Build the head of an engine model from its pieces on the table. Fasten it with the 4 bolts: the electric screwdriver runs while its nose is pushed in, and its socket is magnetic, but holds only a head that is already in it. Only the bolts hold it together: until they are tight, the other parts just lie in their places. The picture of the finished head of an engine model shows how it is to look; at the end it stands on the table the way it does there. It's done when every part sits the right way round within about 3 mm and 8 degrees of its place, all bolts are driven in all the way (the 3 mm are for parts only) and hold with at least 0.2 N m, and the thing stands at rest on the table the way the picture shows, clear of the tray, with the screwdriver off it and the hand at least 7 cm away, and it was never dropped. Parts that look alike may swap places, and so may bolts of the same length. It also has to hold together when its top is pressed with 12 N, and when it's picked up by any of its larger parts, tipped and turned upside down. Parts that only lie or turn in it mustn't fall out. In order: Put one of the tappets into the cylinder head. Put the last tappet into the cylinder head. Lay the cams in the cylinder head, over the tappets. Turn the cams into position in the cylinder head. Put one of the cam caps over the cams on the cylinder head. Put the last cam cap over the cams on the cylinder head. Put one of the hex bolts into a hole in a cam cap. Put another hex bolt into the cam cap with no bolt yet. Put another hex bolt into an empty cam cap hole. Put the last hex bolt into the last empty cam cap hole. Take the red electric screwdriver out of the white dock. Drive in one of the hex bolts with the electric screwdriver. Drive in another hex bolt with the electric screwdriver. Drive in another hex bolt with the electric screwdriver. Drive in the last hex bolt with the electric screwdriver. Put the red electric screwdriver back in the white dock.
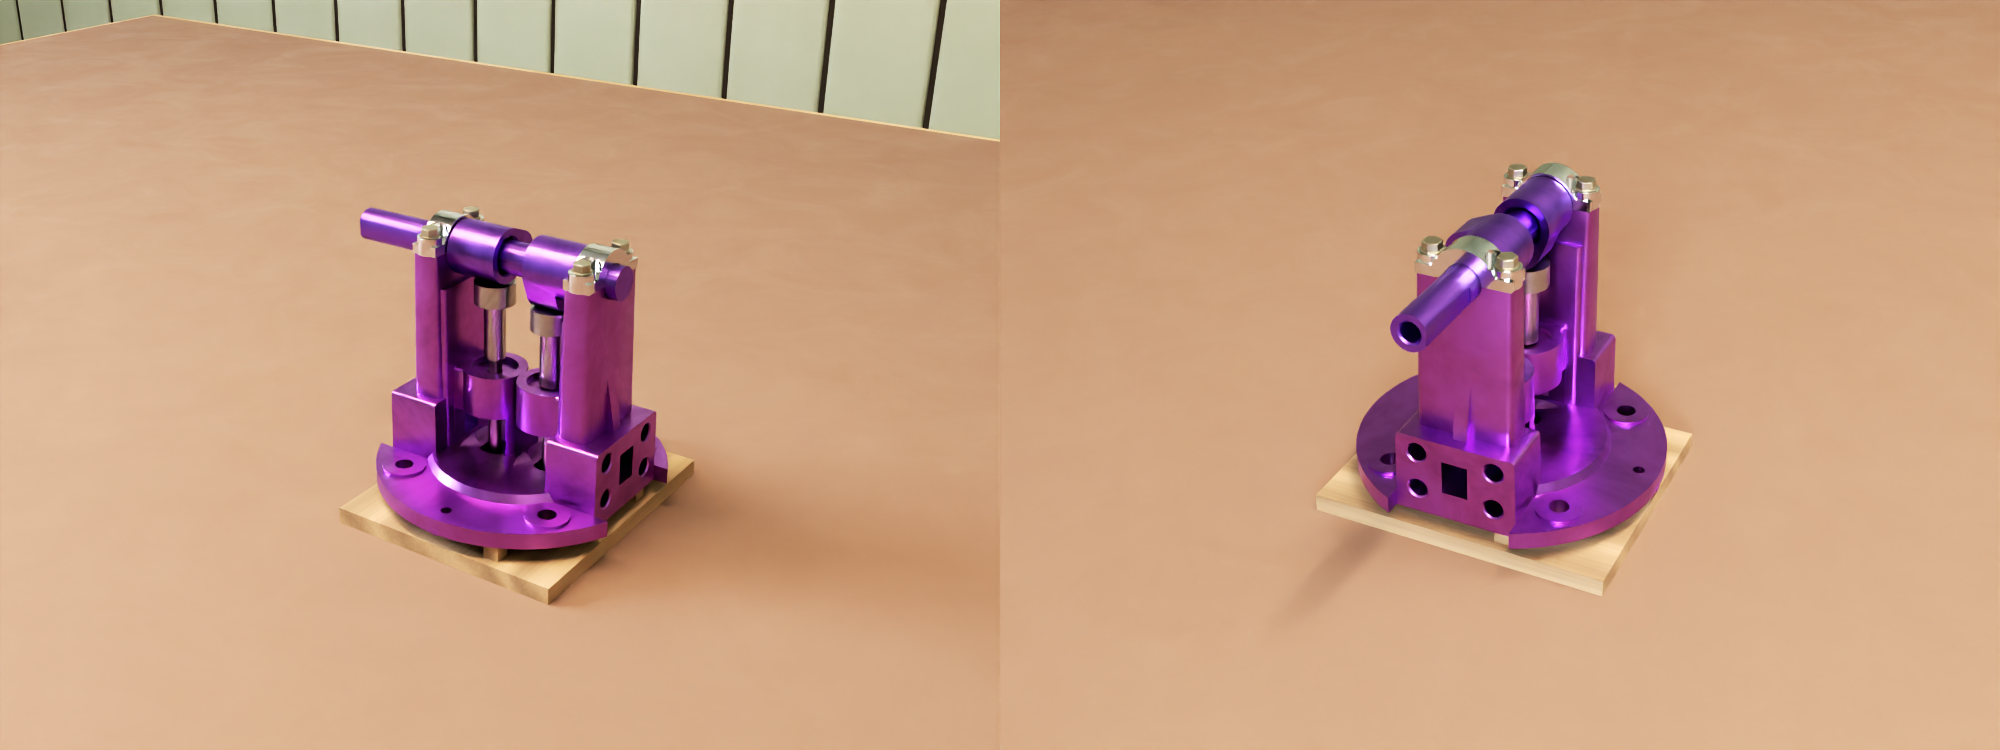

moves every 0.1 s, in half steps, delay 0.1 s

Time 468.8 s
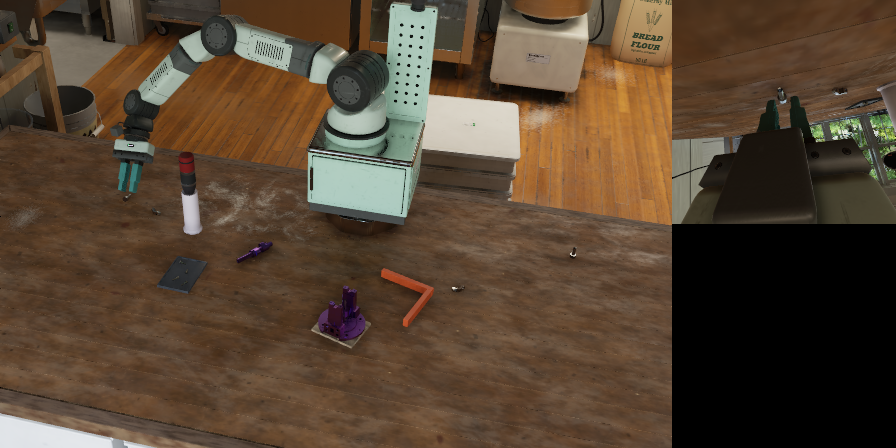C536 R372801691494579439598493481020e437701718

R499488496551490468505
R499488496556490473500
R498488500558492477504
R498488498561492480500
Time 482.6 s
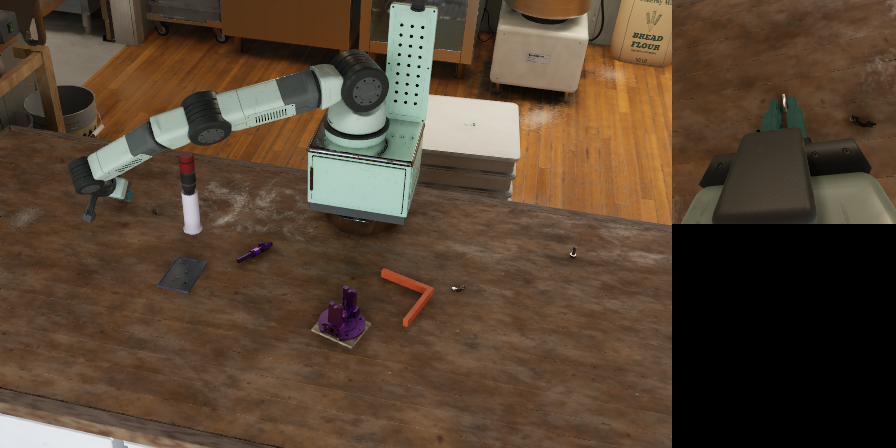C536 R371803690517571568597500477013e434724655

R506438489499494496500
R514418484497490492500
R523406481496484487500
R527398477494480483500
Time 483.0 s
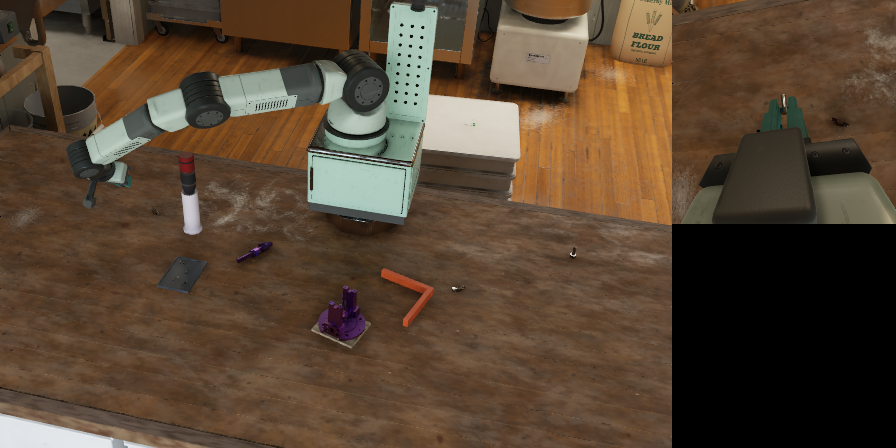C536 R374787687515571568599494484013e436705647

R529396476494480483500
R529394476494480483500
R529396476494482481500
R531396476496482481500
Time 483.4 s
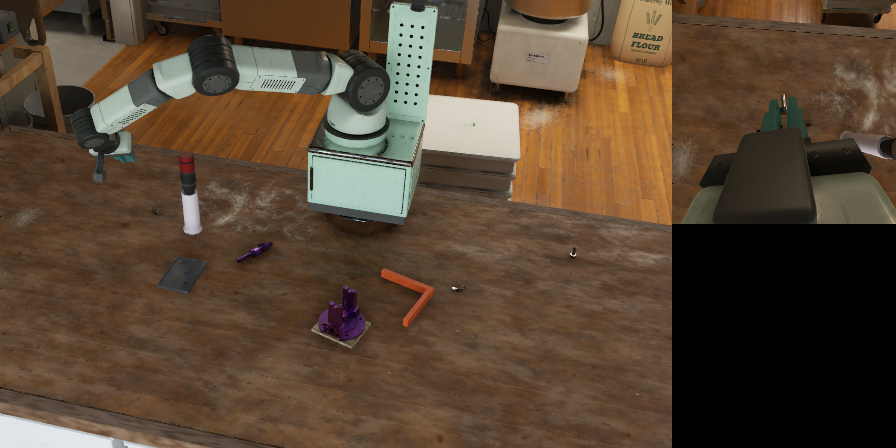C536 R380764682514573567598481500013e443682643

R535398476496480483500
R538398475494480483500e548410502
R538398471494480483500
R543406463494478481500
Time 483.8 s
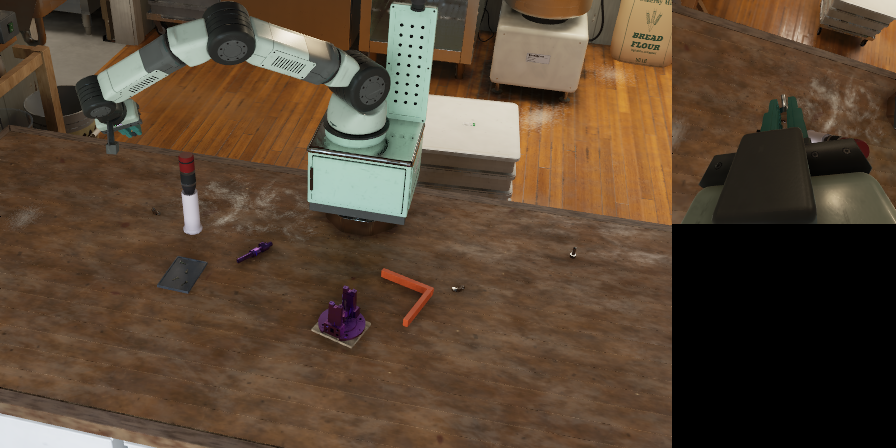C536 R388743676513574567594470515013e454664643

R553418455494476481500
R564436446492478481500
R575448437493478479500
R582466430495478479500
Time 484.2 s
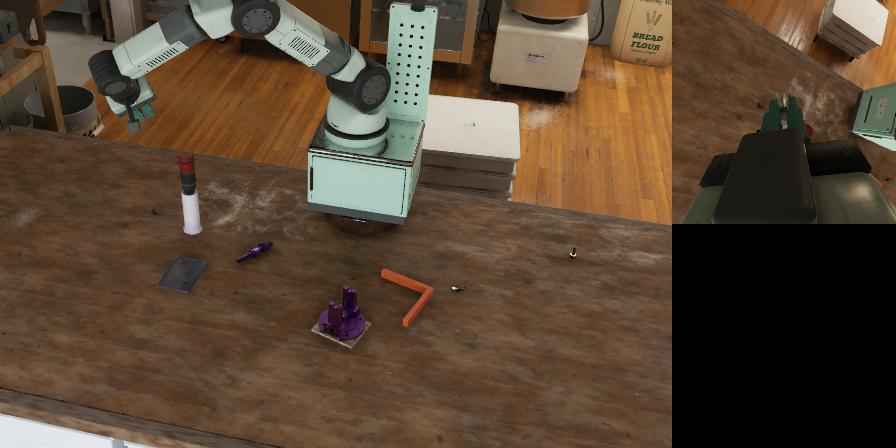C536 R401728665512575565585458533013e467650642

R587484425494478481500
R585498425494480481500
R580504428492482483500e541476497
R582504428492480483500
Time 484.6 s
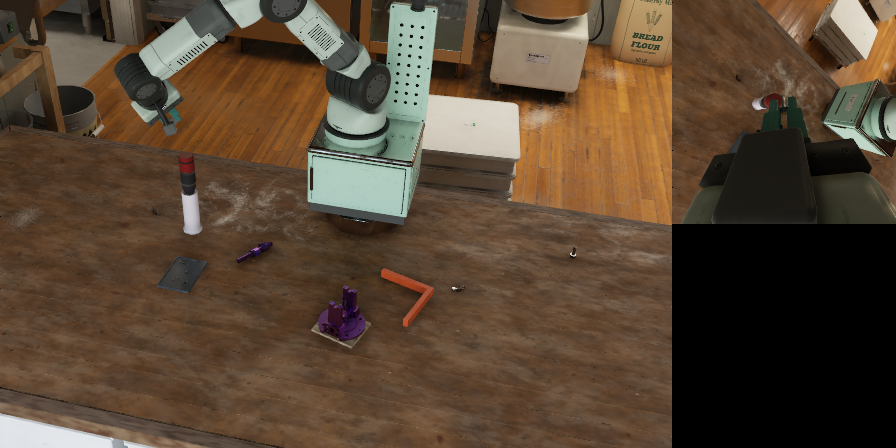C536 R419726649512576563572450548013e478643640

R584500431494480483500
R588500429494480481500
R588500427492482481500
R584498431494482483500
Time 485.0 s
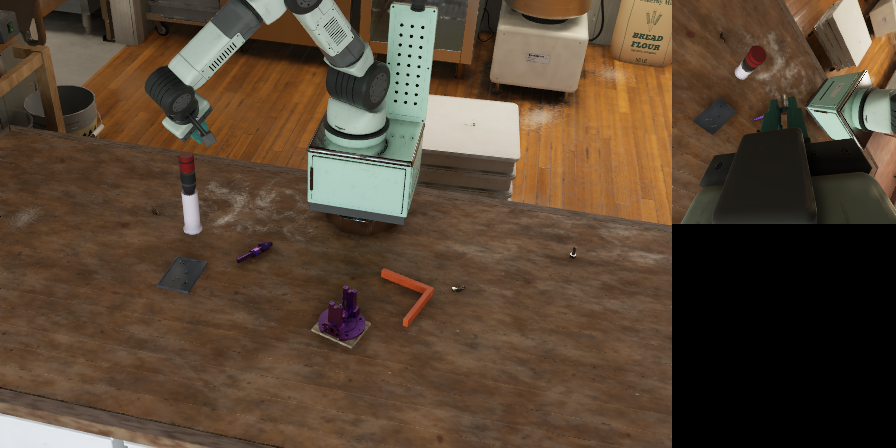C536 R438726635512578562557444560013e487639639

R582496430494480483500
R584498429494480483500
R585502427492482483500
R586502427492482481500
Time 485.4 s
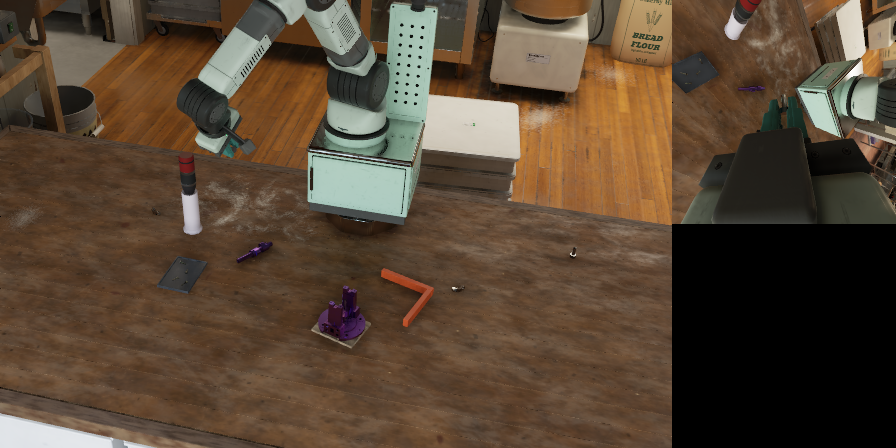C536 R456726619512579560540441570013e494637637

R589498425494480481500
R589500425494480483500e517506482
R582504428492480483500
R580508430492480481500
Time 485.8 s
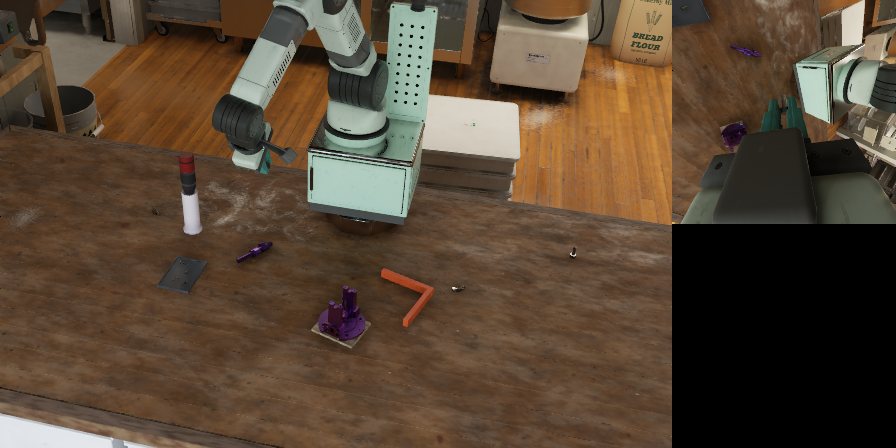C536 R472726606514580559524440576013e498638634

R583512424492478481500
R578522428491474479500
R574534433490468472500
R570552441486462468500
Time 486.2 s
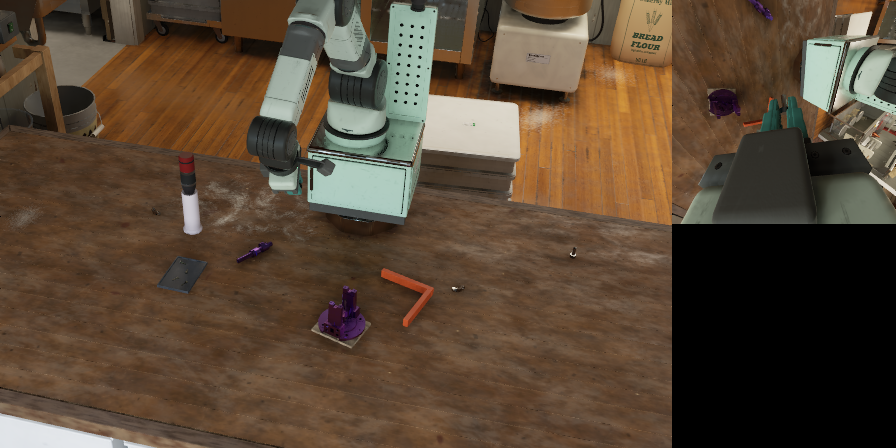C536 R492731589516581557495443582013e501644624

R563566450482460465500
R554580459481456461500
R545594466481454461500
R540602471481452461500
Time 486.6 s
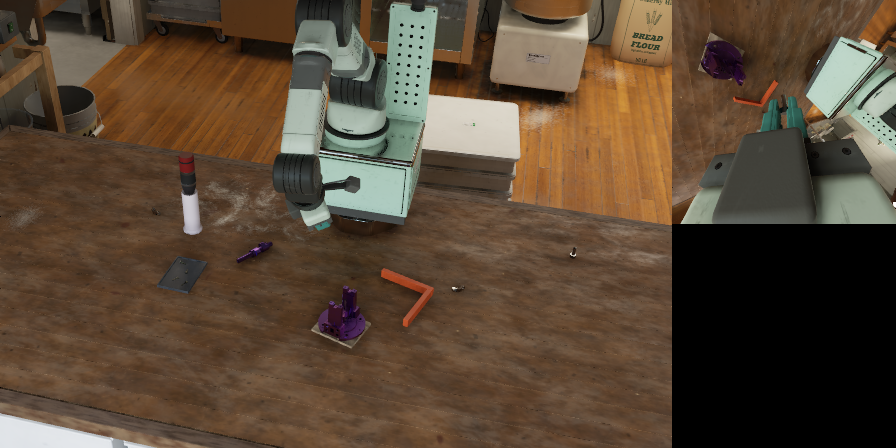C536 R504747579521583552455460580013e499653616

R538602475481454461500
R533598476481456461500
R531598478481456463500e466572465
R524582483486466472500
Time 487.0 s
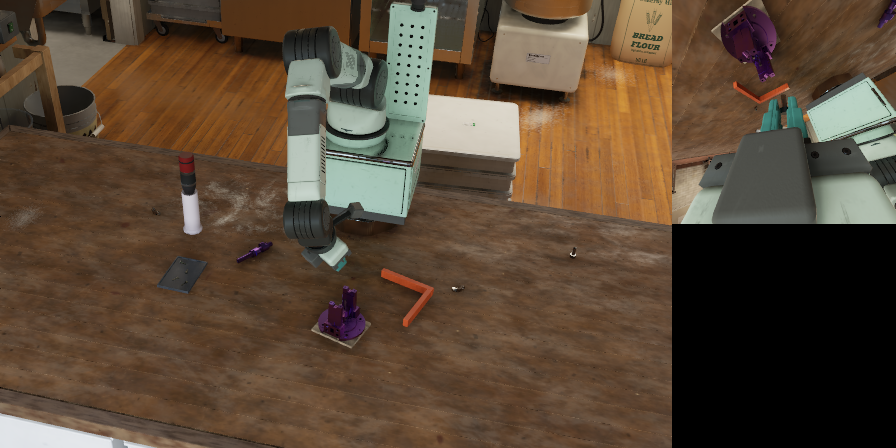C536 R512769574527583549423487563013e493667607

R517572490489476480500
R513556496493486489500
R506542499497494496500
R504528499
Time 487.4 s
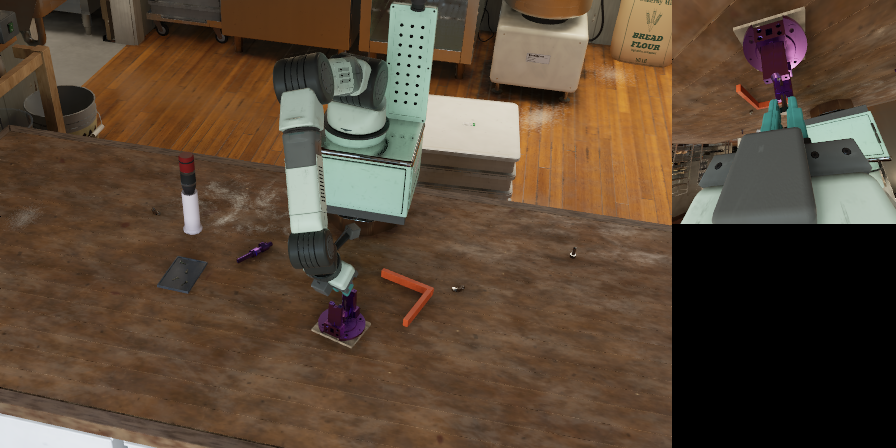C536 R514781573529582549415499553013e491677603

R502516500500500500500
R500508500
hold
hold
